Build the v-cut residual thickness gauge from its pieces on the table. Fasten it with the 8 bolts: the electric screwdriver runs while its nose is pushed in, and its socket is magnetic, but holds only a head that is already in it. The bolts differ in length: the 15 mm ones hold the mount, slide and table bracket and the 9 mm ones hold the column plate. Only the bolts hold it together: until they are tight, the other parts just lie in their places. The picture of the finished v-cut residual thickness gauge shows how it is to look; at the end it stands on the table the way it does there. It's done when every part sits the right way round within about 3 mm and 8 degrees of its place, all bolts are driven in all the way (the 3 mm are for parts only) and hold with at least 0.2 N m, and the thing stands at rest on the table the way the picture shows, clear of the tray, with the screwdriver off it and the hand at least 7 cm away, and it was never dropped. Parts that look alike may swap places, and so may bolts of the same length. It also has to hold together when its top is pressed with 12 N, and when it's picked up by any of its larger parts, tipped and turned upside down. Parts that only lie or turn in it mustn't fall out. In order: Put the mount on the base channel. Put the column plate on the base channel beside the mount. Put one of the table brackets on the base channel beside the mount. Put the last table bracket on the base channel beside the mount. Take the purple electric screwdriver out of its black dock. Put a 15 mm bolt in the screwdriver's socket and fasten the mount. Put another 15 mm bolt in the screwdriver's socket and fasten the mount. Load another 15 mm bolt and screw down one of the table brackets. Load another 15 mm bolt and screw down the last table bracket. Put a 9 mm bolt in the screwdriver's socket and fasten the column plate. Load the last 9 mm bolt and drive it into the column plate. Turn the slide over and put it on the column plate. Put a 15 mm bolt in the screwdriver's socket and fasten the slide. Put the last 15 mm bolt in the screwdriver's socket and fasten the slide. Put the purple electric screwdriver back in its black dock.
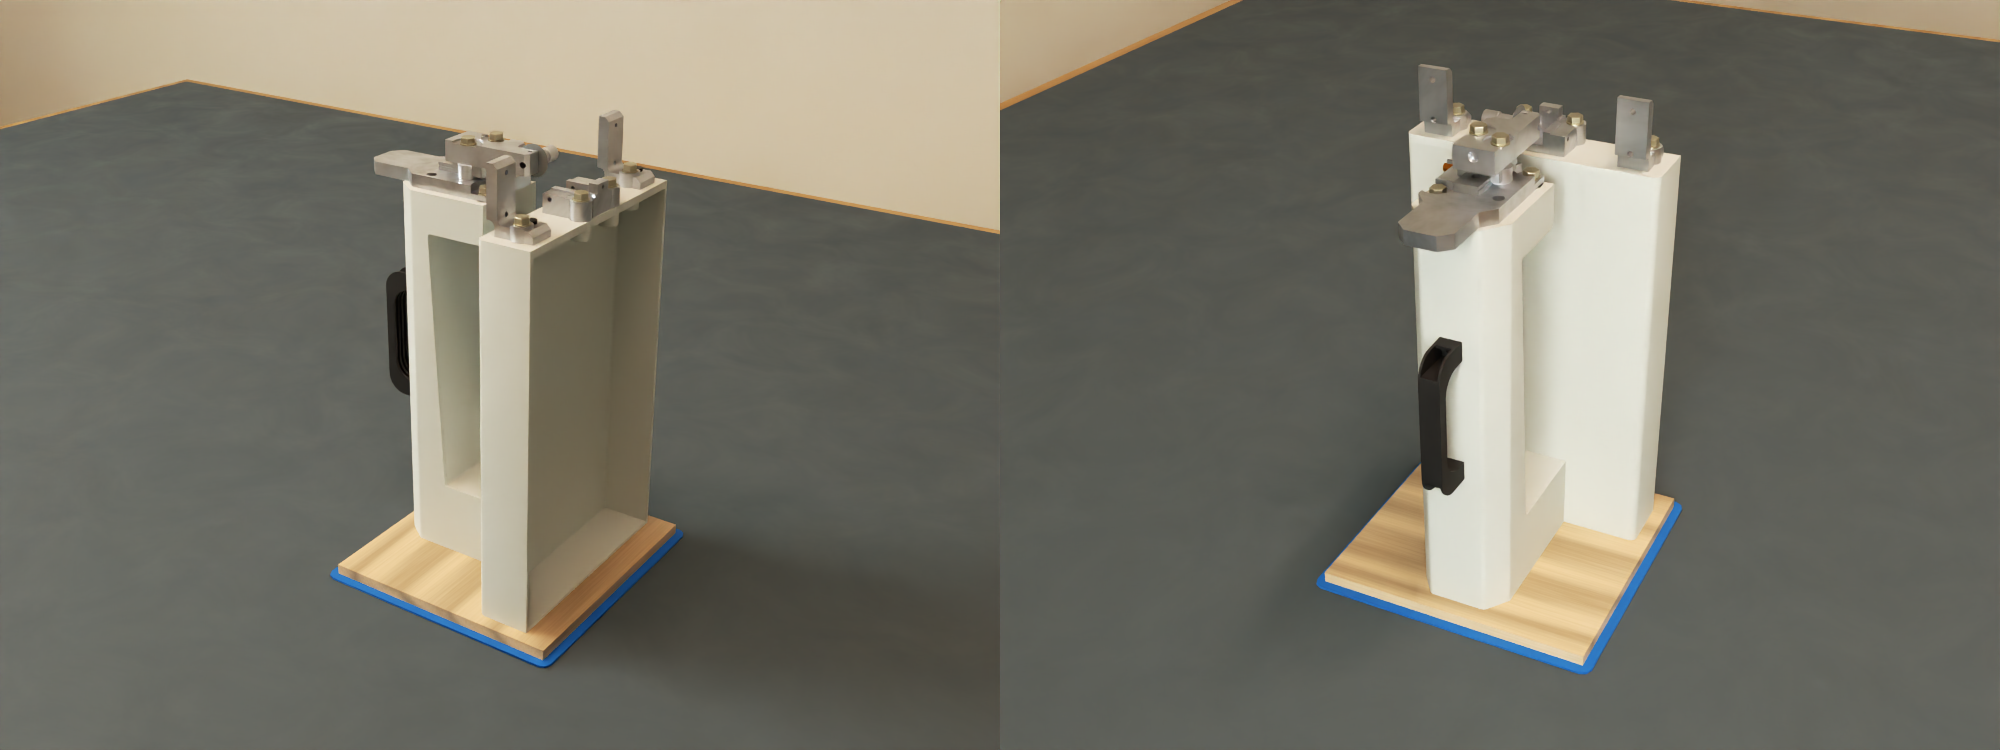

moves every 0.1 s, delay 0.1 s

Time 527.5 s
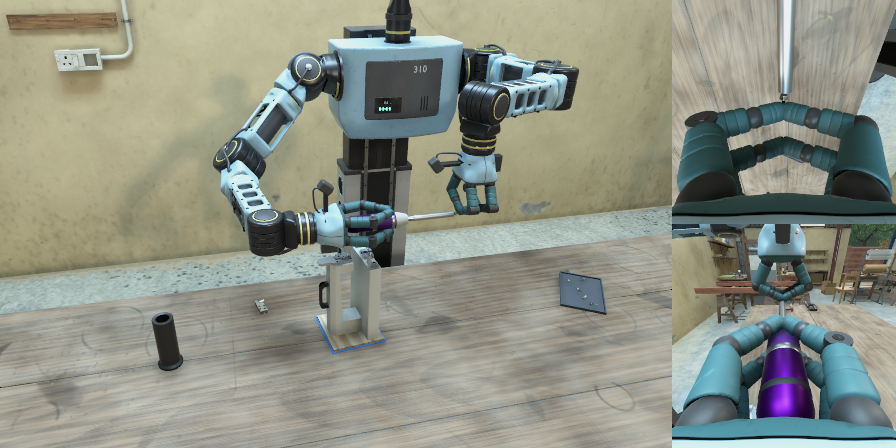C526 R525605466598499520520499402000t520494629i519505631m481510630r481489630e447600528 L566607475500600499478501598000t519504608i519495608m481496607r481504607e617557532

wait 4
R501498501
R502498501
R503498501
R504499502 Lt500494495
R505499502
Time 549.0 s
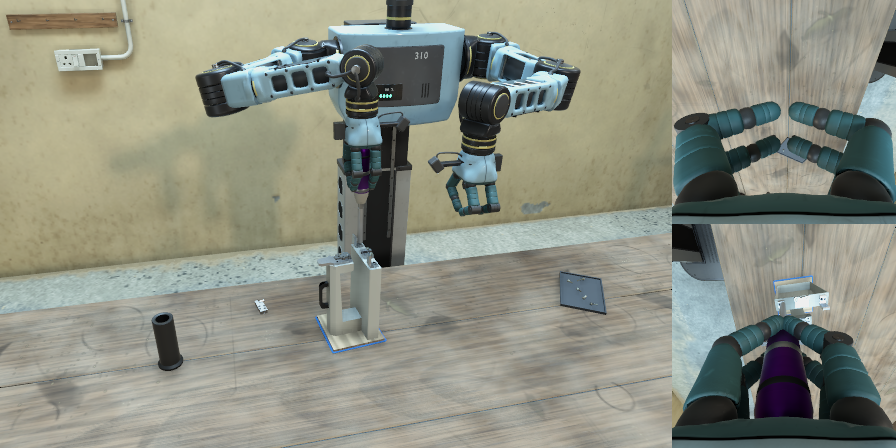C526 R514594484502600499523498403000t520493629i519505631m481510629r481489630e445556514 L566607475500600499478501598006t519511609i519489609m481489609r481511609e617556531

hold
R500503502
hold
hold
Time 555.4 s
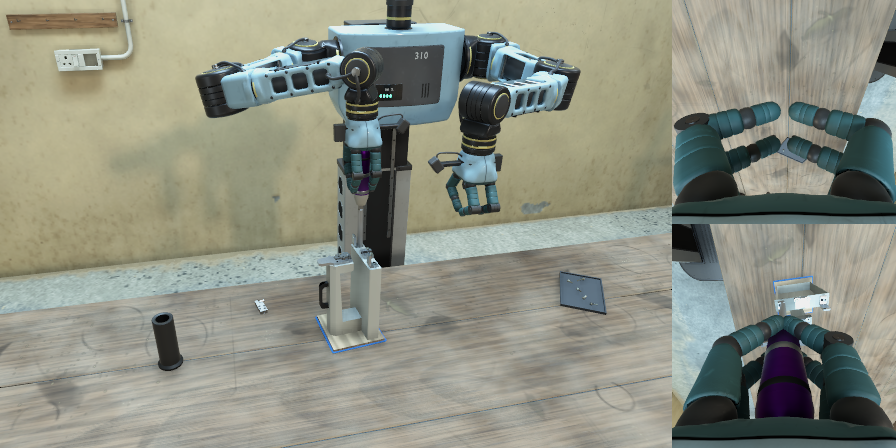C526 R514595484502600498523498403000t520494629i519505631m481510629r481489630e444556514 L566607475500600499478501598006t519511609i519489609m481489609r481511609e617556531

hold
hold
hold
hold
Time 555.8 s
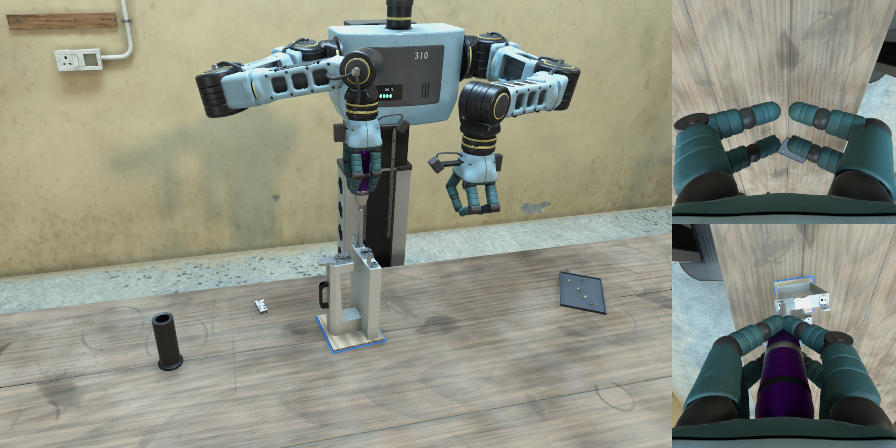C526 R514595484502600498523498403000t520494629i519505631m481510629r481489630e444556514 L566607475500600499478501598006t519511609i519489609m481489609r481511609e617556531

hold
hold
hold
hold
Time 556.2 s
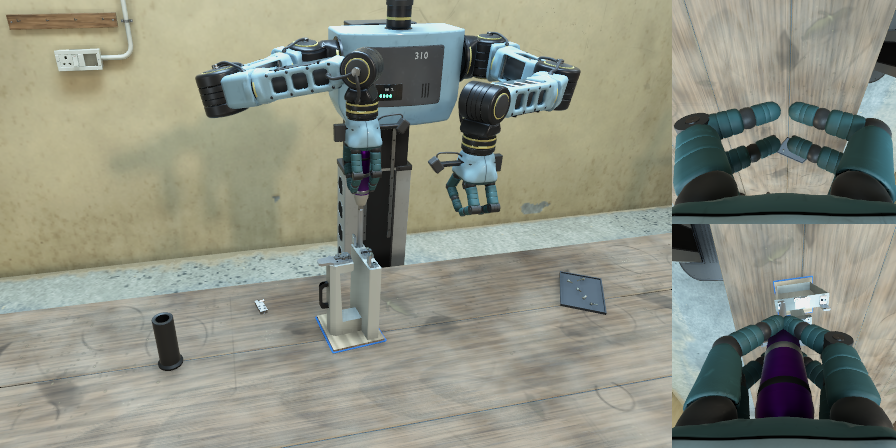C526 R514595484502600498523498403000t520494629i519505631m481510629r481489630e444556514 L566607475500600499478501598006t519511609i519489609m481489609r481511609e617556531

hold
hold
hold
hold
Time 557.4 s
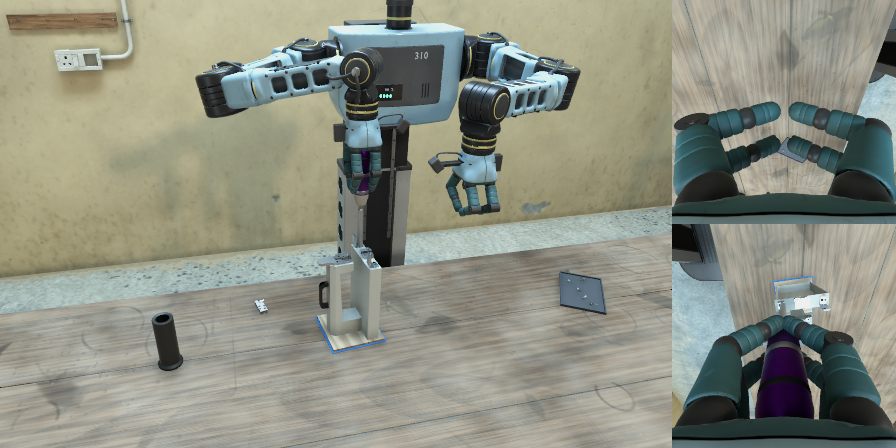C526 R514595484502600498523498403000t520494629i519505631m481510629r481489630e444556514 L566607475500600499478501598006t519511609i519489609m481489609r481511609e617556531

hold
hold
hold
hold
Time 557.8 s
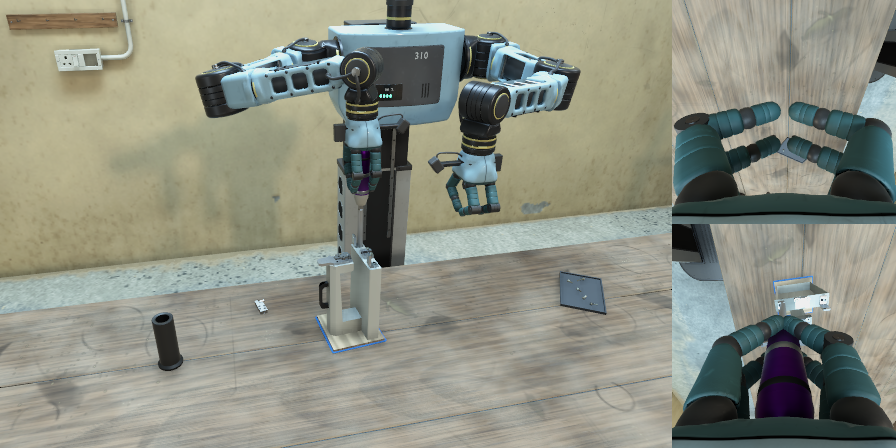C526 R514595484502600498523498403000t520494629i519505631m481510629r481489630e444556514 L566607475500600499478501598006t519511609i519489609m481489609r481511609e617556531

hold
hold
hold
hold
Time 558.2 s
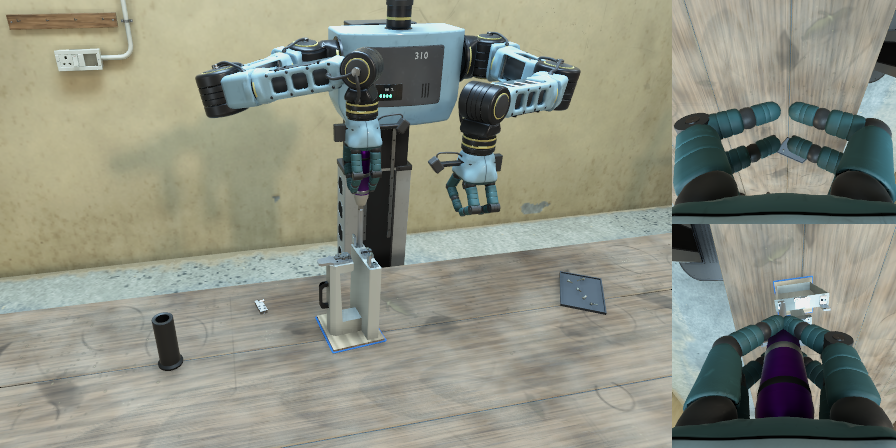C526 R514595484502600498523498403000t520494629i519505631m481510629r481489630e444556514 L566607475500600499478501598006t519511609i519489609m481489609r481511609e617556531

hold
hold
hold
hold
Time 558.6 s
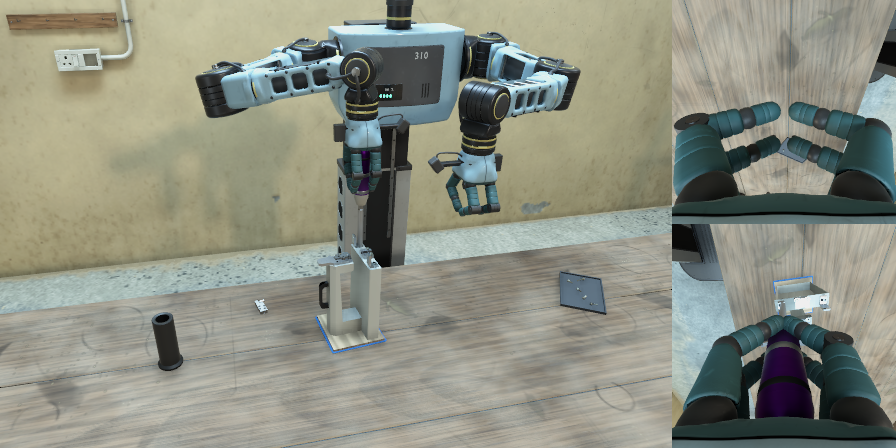C526 R514595484502600498523498403000t520494629i519505631m481510629r481489630e444556514 L566607475500600499478501598006t519511609i519489609m481489609r481511609e617556531

hold
hold
hold
hold
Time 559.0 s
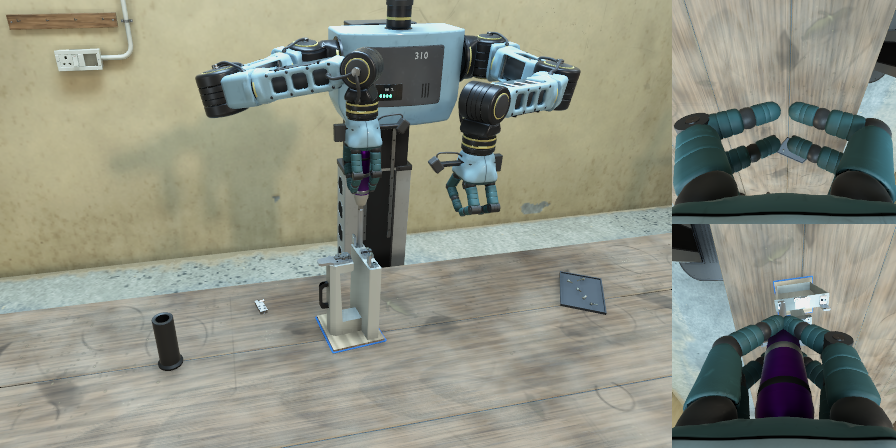C526 R514595484502600498523498403000t520494629i519505631m481510629r481489630e444556514 L566607475500600499478501598006t519511609i519489609m481489609r481511609e617556531

hold
hold
hold
hold
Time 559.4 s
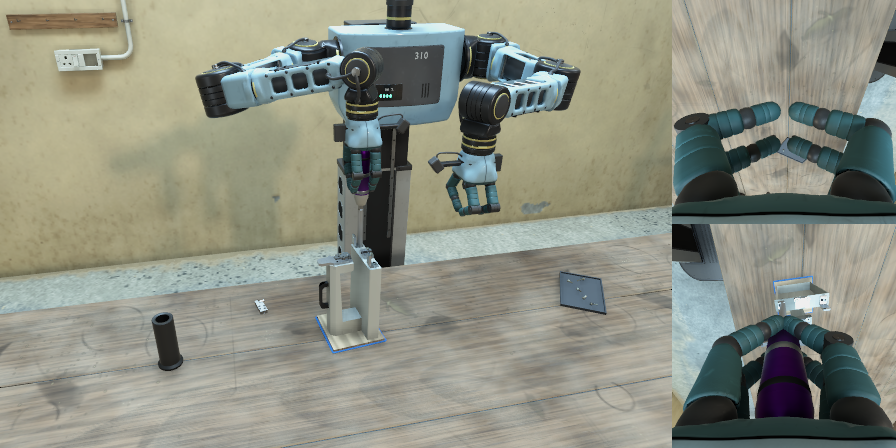C526 R514595484502600498523498403000t520494629i519505631m481510629r481489630e444556514 L566607475500600499478501598006t519511609i519489609m481489609r481511609e617556531

hold
hold
hold
hold
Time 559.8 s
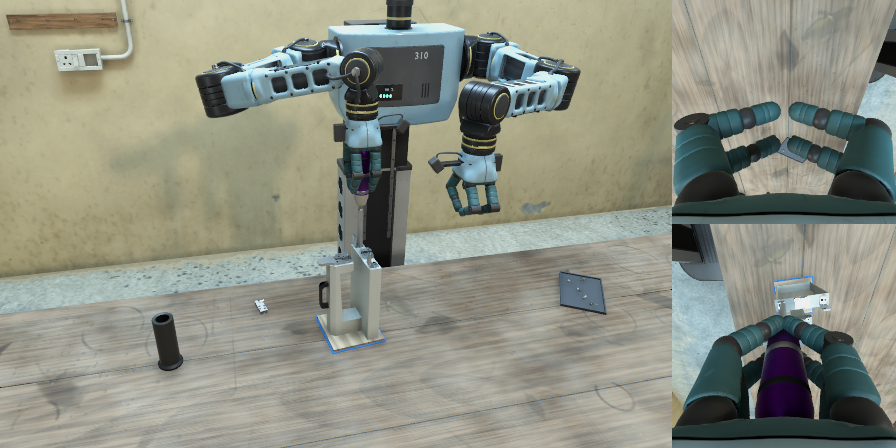C526 R514595484502600498523498403000t520494629i519505631m481510629r481489630e444556514 L566607475500600499478501598006t519511609i519489609m481489609r481511609e617556531

hold
hold
hold
hold
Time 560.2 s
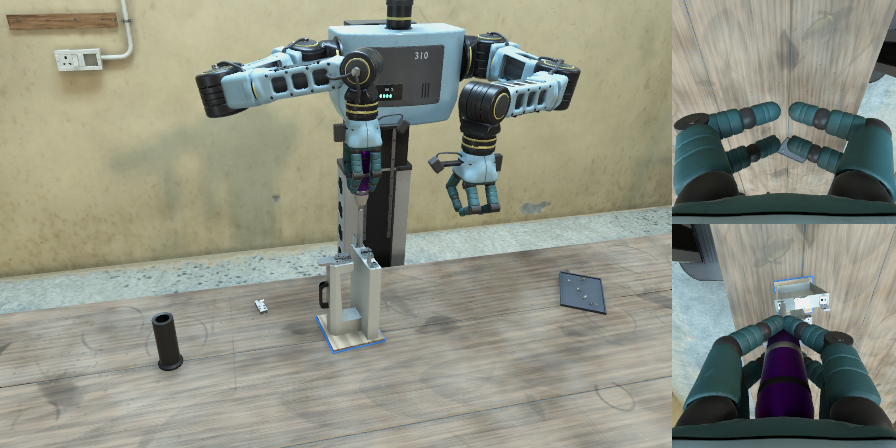C526 R514595484502600498523498403000t520494629i519505631m481510629r481489630e444556514 L566607475500600499478501598006t519511609i519489609m481489609r481511609e617556531

hold
hold
hold
hold
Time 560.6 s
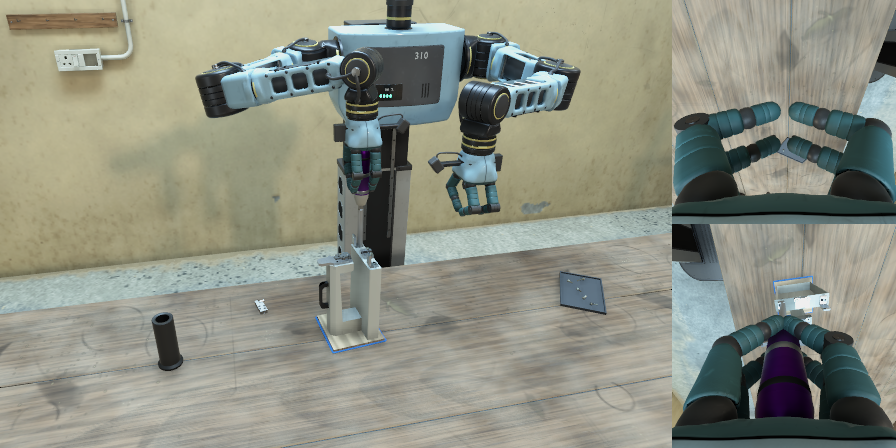C526 R514595484502600498523498403000t520494629i519505631m481510629r481489630e444556514 L566607475500600499478501598006t519511609i519489609m481489609r481511609e617556531

hold
hold
hold
hold
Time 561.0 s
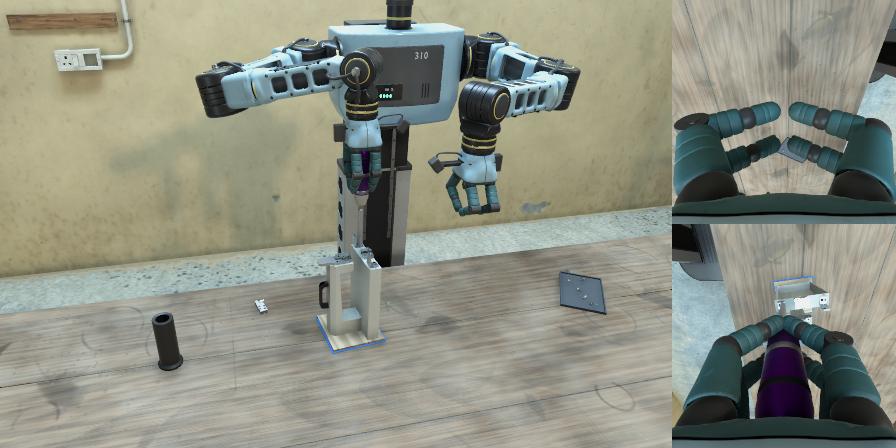C526 R514595484502600498523498403000t520494629i519505631m481510629r481489630e444556514 L566607475500600499478501598006t519511609i519489609m481489609r481511609e617556531

hold
hold
hold
hold
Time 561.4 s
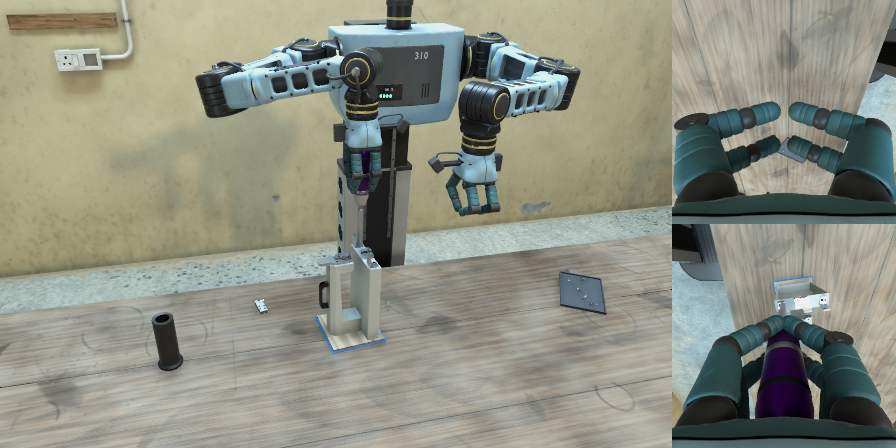C526 R514595484502600498523498403000t520494629i519505631m481510629r481489630e444556514 L566607475500600499478501598006t519511609i519489609m481489609r481511609e617556531

hold
hold
hold
hold
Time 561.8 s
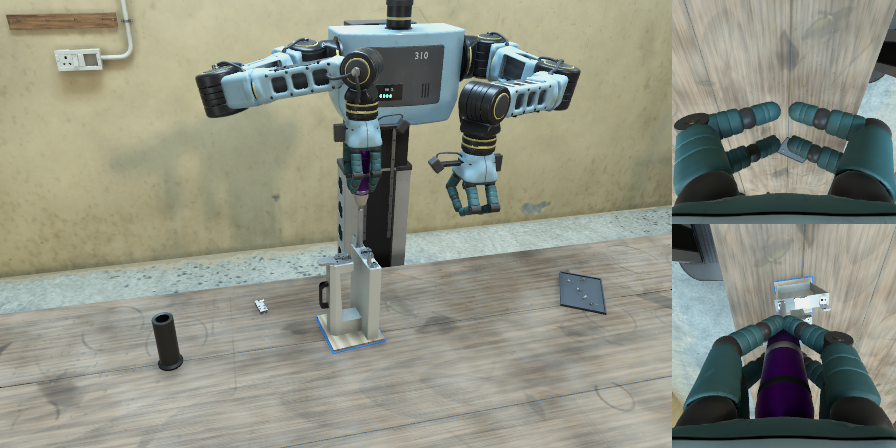C526 R514595484502600498523498403000t520494629i519505631m481510629r481489630e444556514 L566607475500600499478501598006t519511609i519489609m481489609r481511609e617556531

hold
hold
hold
hold
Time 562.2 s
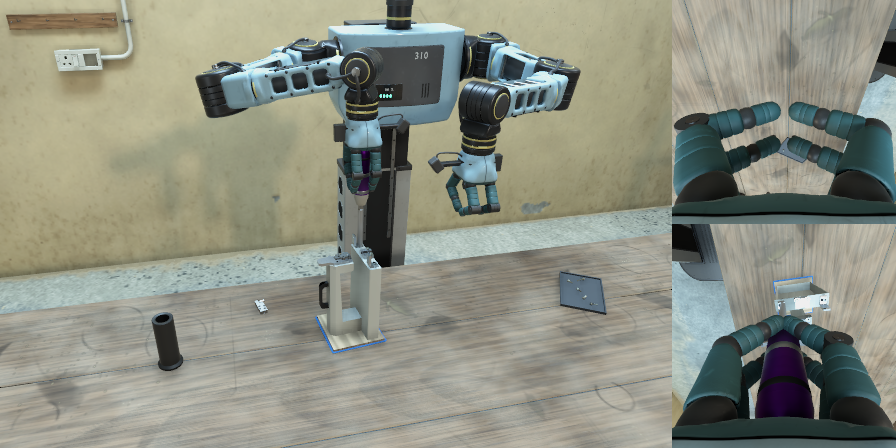C526 R514595484502600498523498403000t520494629i519505631m481510629r481489630e444556514 L566607475500600499478501598006t519511609i519489609m481489609r481511609e617556531

hold
hold
hold
hold
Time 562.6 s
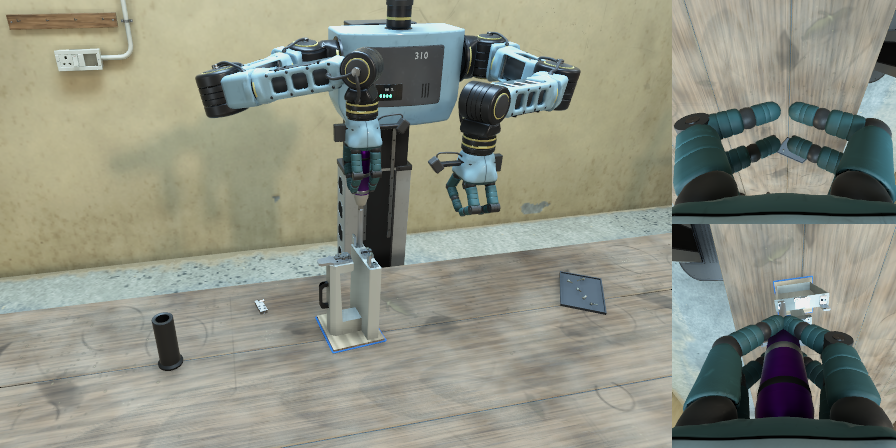C526 R514595484502600498523498403000t520494629i519505631m481510629r481489630e444556514 L566607475500600499478501598006t519511609i519489609m481489609r481511609e617556531

hold
hold
hold
hold
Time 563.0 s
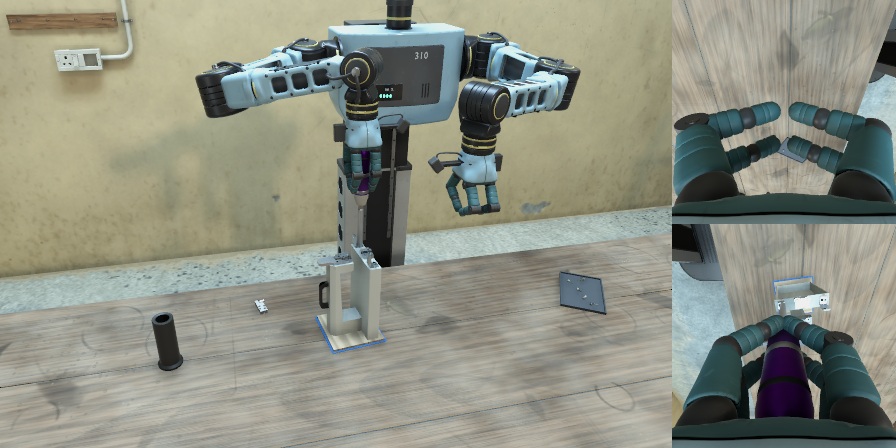C526 R514595484502600498523498403000t520494629i519505631m481510629r481489630e444556514 L566607475500600499478501598006t519511609i519489609m481489609r481511609e617556531

hold
hold
hold
hold
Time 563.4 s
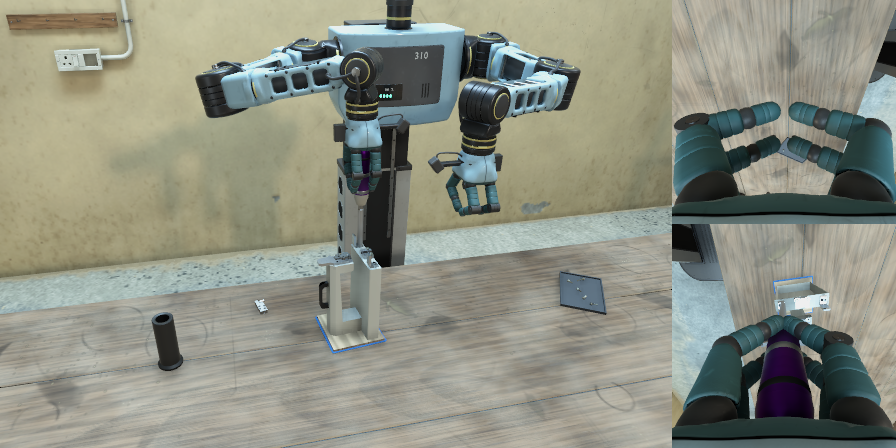C526 R514595484502600498523498403000t520494629i519505631m481510629r481489630e444556514 L566607475500600499478501598006t519511609i519489609m481489609r481511609e617556531

hold
hold
hold
hold
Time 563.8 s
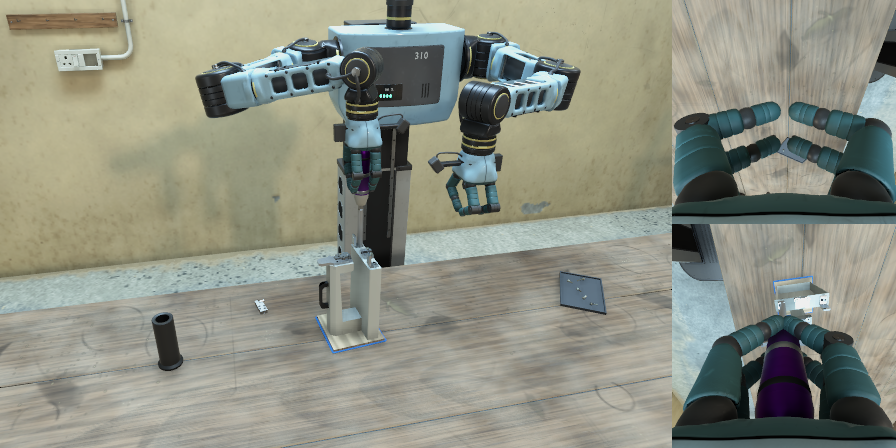C526 R514595484502600498523498403000t520494629i519505631m481510629r481489630e444556514 L566607475500600499478501598006t519511609i519489609m481489609r481511609e617556531

hold
hold
hold
hold
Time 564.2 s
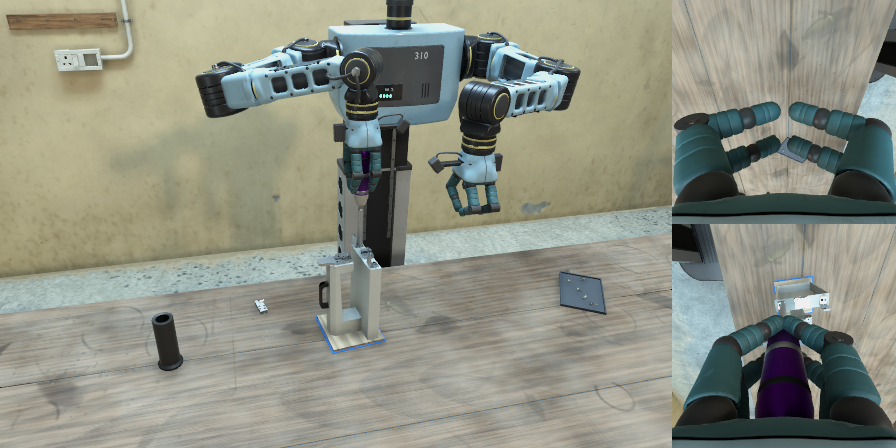C526 R514595484502600498523498403000t520494629i519505631m481510629r481489630e444556514 L566607475500600499478501598006t519511609i519489609m481489609r481511609e617556531

hold
hold
hold
hold
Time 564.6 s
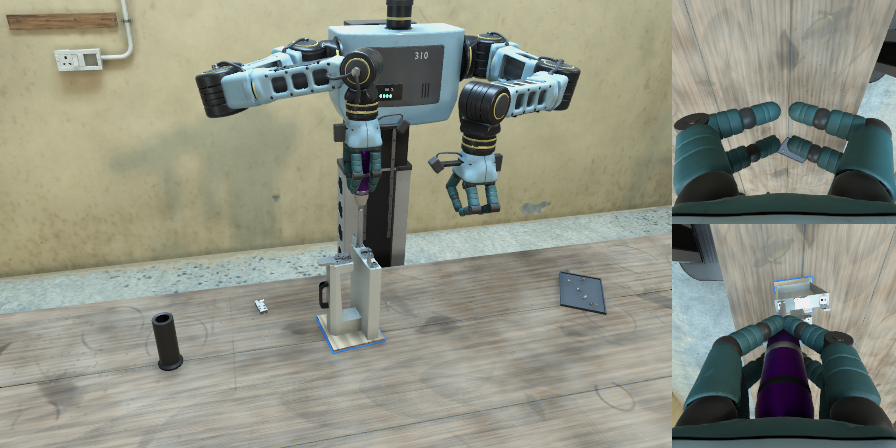C526 R514595484502600498523498403000t520494629i519505631m481510629r481489630e444556514 L566607475500600499478501598006t519511609i519489609m481489609r481511609e617556531

hold
hold
hold
hold
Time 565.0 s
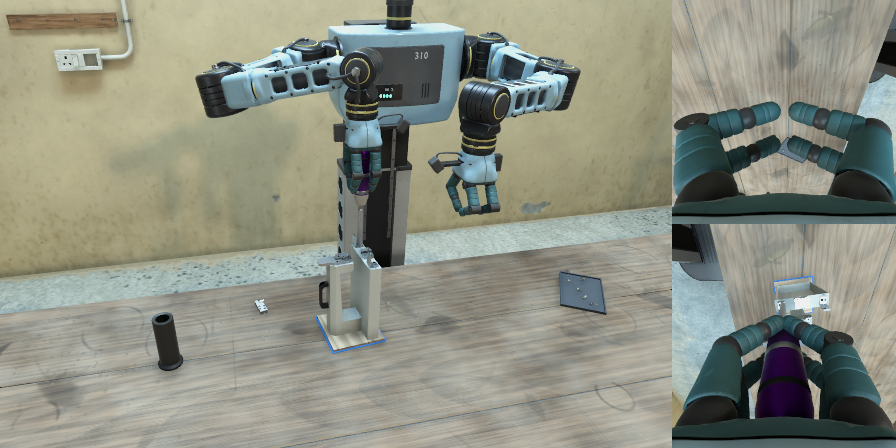C526 R514595484502600498523498403000t520494629i519505631m481510629r481489630e444556514 L566607475500600499478501598006t519511609i519489609m481489609r481511609e617556531

hold
hold
hold
hold
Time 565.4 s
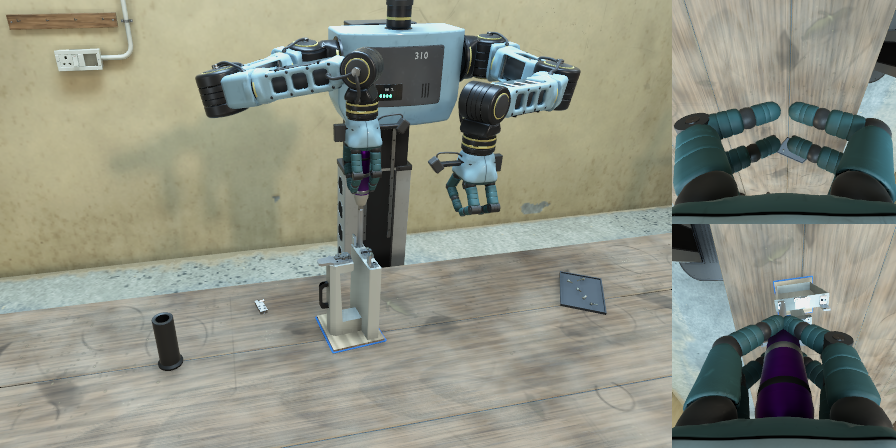C526 R514595484502600498523498403000t520494629i519505631m481510629r481489630e444556514 L566607475500600499478501598006t519511609i519489609m481489609r481511609e617556531

hold
hold
hold
hold
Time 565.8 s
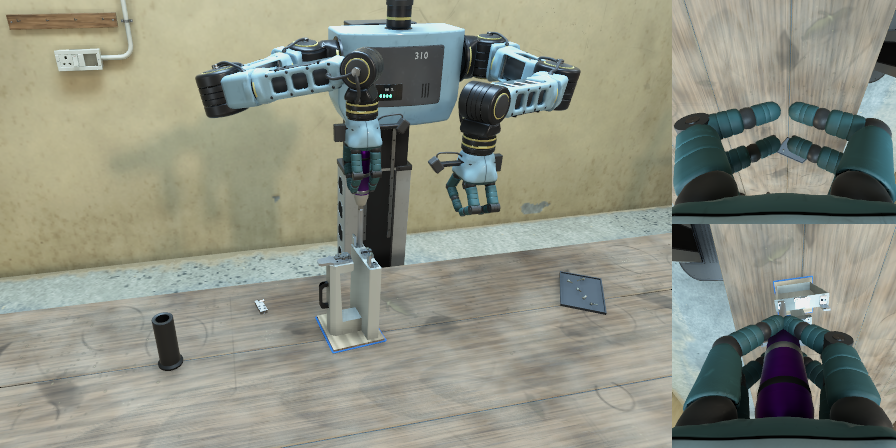C526 R514595484502600498523498403000t520494629i519505631m481510629r481489630e444556514 L566607475500600499478501598006t519511609i519489609m481489609r481511609e617556531

hold
hold
hold
hold
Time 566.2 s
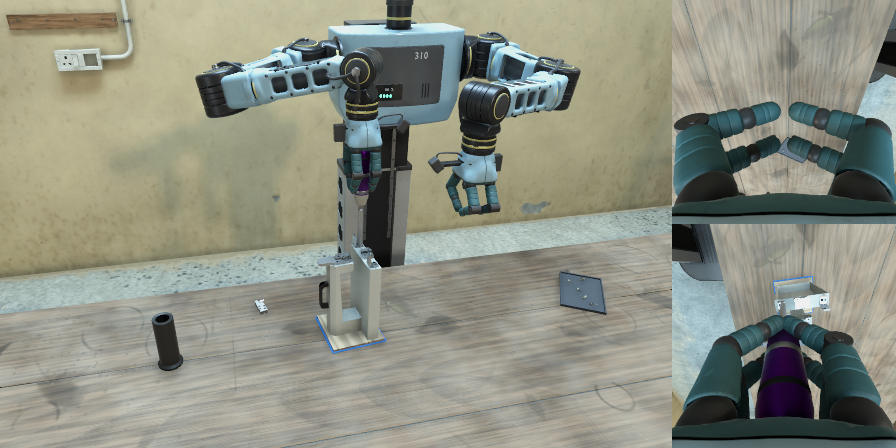C526 R514595484502600498523498403000t520494629i519505631m481510629r481489630e444556514 L566607475500600499478501598006t519511609i519489609m481489609r481511609e617556531

hold
hold
hold
hold
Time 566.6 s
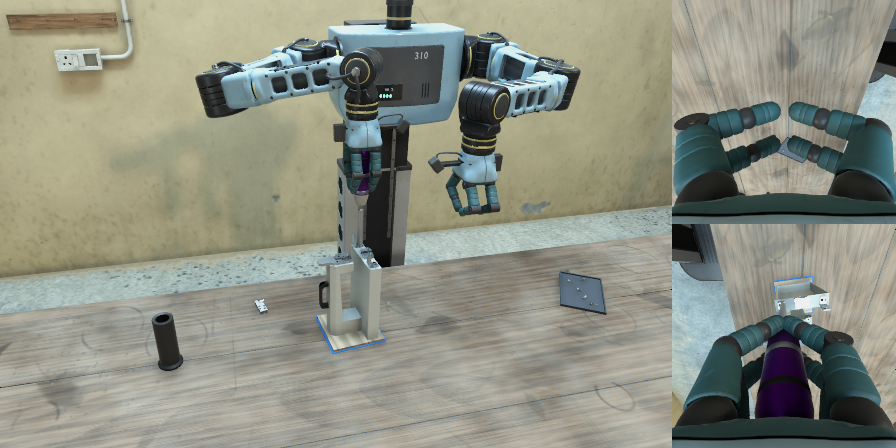C526 R514595484502600498523498403000t520494629i519505631m481510629r481489630e444556514 L566607475500600499478501598006t519511609i519489609m481489609r481511609e617556531

hold
hold
hold
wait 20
R500501501 L504500503
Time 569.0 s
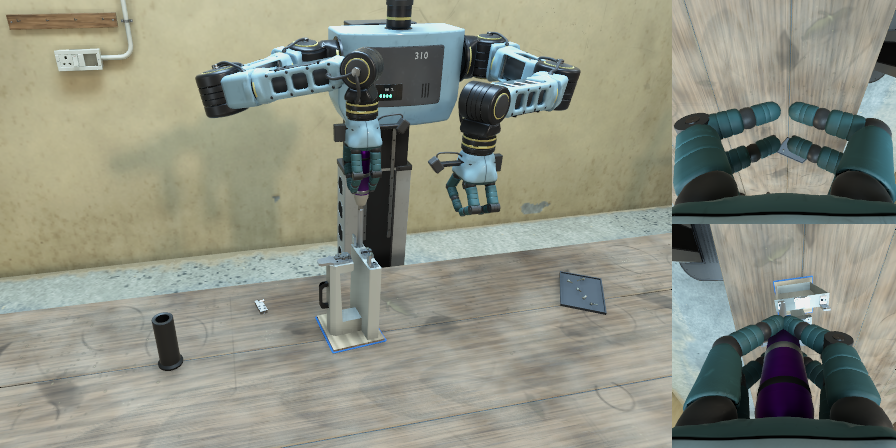C526 R514595484502600498523498403000t520494629i519505631m481510629r481489630e444556514 L566607475500600499478501598006t519511609i519489609m481489609r481511609e617556531

R500500502 L510500505500499500500
R500496502 L520502508500497500500
R501493502 L531505511500495500500
R501488502 L541511515500493500500
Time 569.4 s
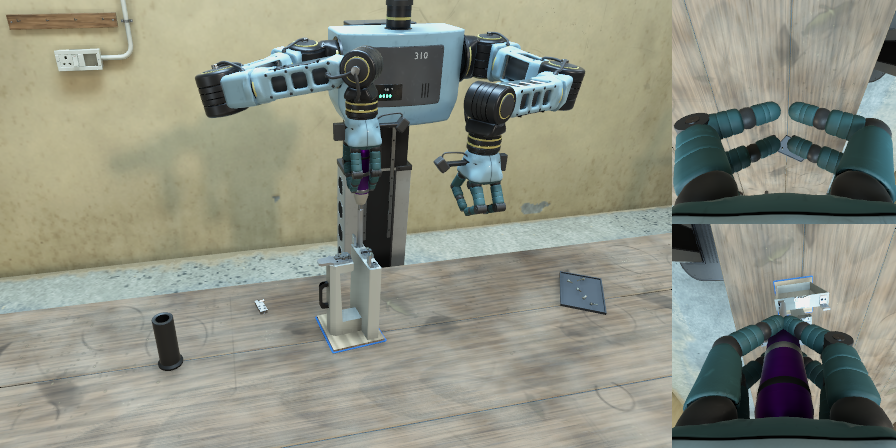C526 R513594484502600499523498403000t520494629i519505631m481510629r481489630e444556514 L570607476500600499476501597006t519511609i519489609m481489609r481511609e620557532

R501483502 L549515518500491500500
R501481502 L554521519500490500500
R501484502 L555524518500490500500
R501488502 L555527518500491500500
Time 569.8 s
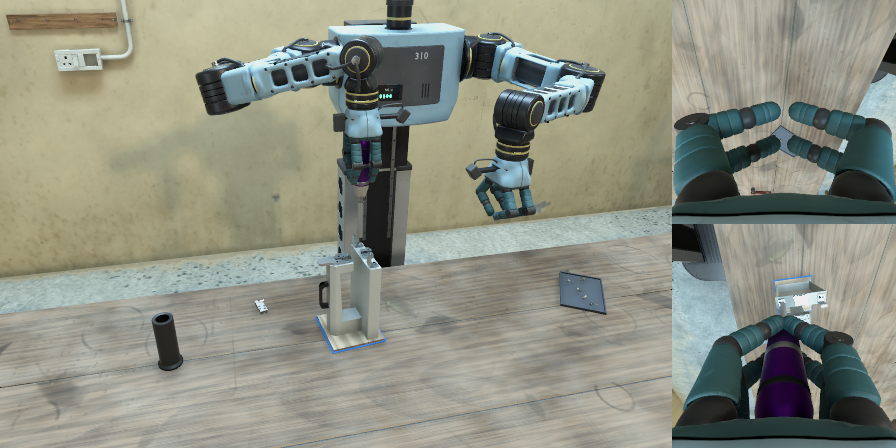C526 R514589484502600499523498403000t520494629i519505631m481510629r481489630e445554514 L589614482500600498465502594006t519511609i519489609m481489609r481511609e637560542

R500492501 L553527520500491500500
R500495501 L553529520500490500500
L552530520500490500500
L551532519500490500500
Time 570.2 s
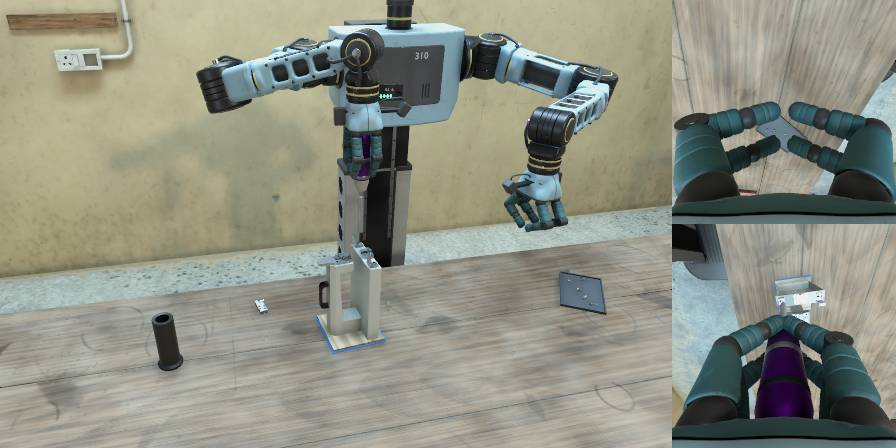C526 R514587484501600499523499403000t520494629i519505631m481510629r481489630e446553513 L607624489500600497454502589006t519511609i519489609m481489609r481511609e649564553

L549533518500491500500
L548534518500491500500
L548535518500491500500
L547536517500490500500
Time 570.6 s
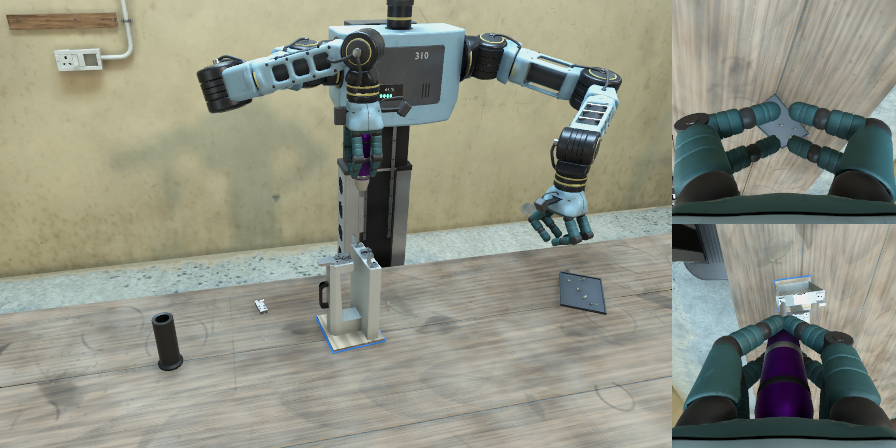C526 R514587484501600499523499403000t520494629i519505631m481510629r481489630e446553513 L622634494500600497446502584006t519511609i519489609m481489609r481511609e655566561

L546537517500490500500
L544539516500490500500
L543541516499491500500
L538543514499491500500
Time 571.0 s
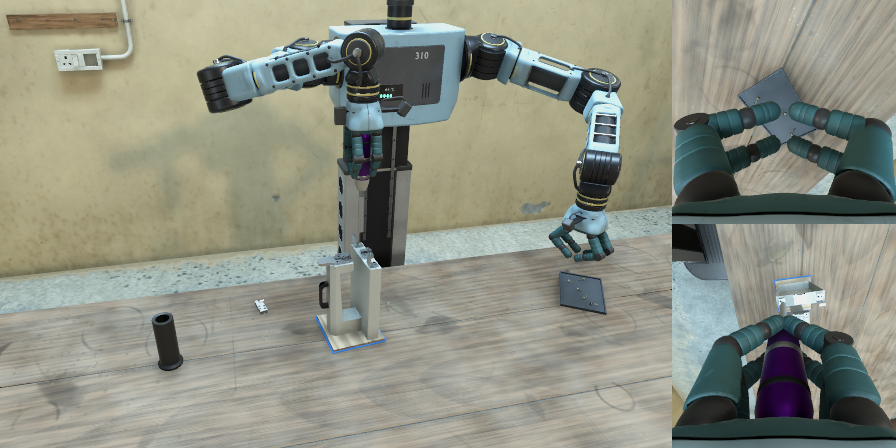C526 R514587484501600499523499403000t520494629i519505631m481510629r481489630e446553513 L639649500500600498435501576006t519511609i519489609m481489609r481511609e659570571

L532544512499491500500
L523540509499492500500
L516534507499494500500
L510524504499496499500
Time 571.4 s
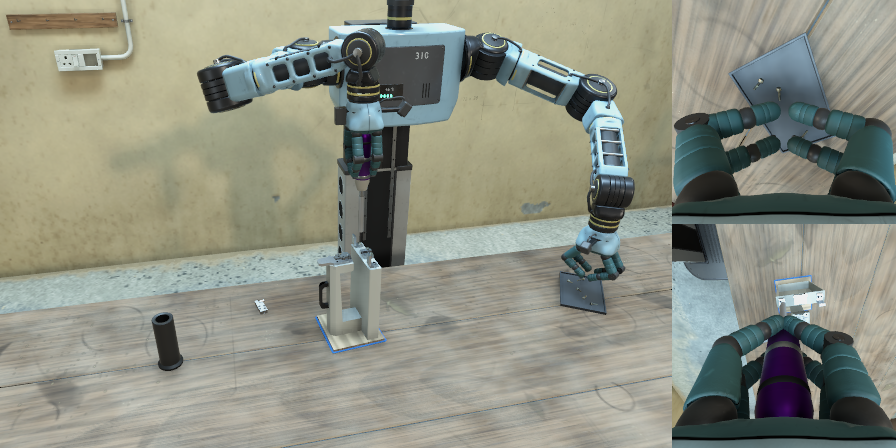C526 R514587484501600499523499403000t520494629i519505631m481510629r481489630e446553513 L648662503499600497429501570006t519511609i519489609m481489609r481511609e658573572

L506515502
L502508501500499500500
L500503501500499500500
hold
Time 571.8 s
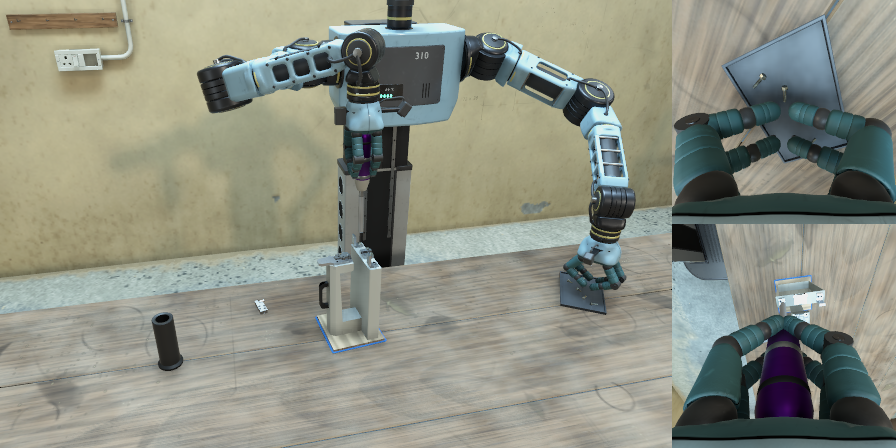C526 R514587484501600499523499403000t520494629i519505631m481510629r481489630e446553513 L651668504499600497427501568006t519511609i519489609m481489609r481511609e657576571

hold
hold
L500499501
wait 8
L499500501
L499503501
L499507502500499500500
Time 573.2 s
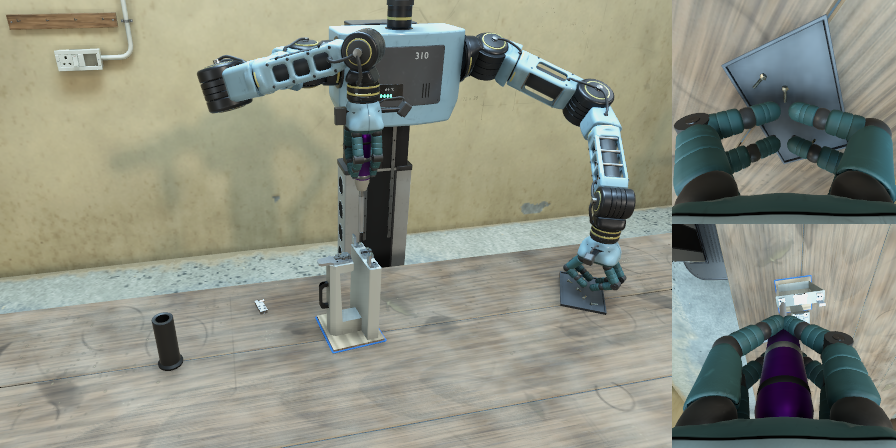C526 R514587484501600499523499403000t520494629i519505631m481510629r481489630e446553513 L651668504500600497427502568006t519511609i519489609m481489609r481511609e657576571

L499512502500498500500
L499514502
L499514501
L499511501
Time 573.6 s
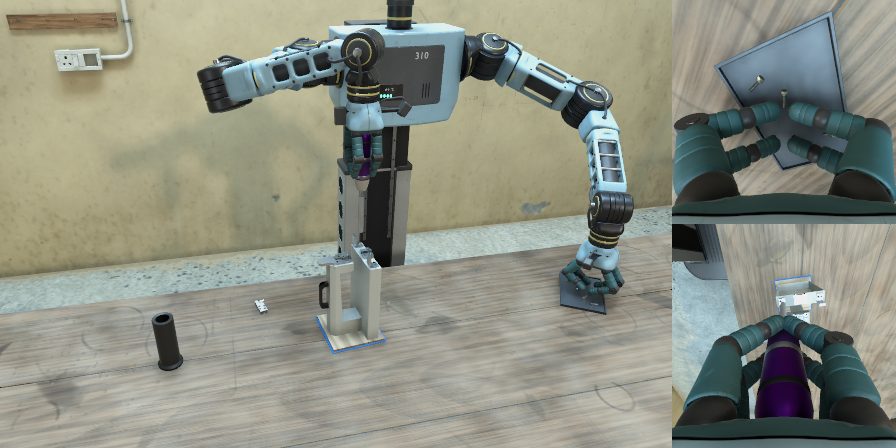C526 R514587484501600499523499403000t520494629i519505631m481510629r481489630e446553513 L650672504500600497425501567006t519511609i519489609m481489609r481511609e655578570

L499509501
L499506501
L499505501
L499505501t500496500i500505500m500504501r500496501
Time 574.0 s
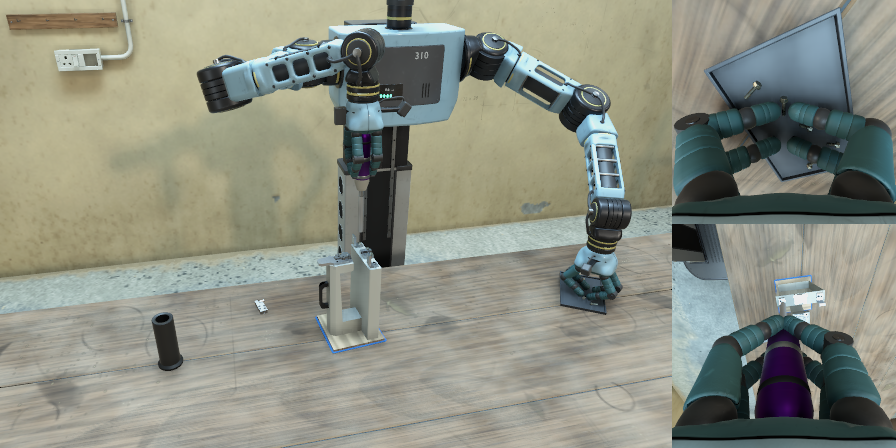C526 R514587485501600499523498403000t520494629i519505631m481510629r481489630e446553513 L650675504500600497425502567005t519511608i519490609m481490608r481510608e655579569

Lt500496501i500504501
Lt500496501i500504501
Lt500496501i500503501m500503502r500497502
Lt500499500i500502499m500501500r500499500
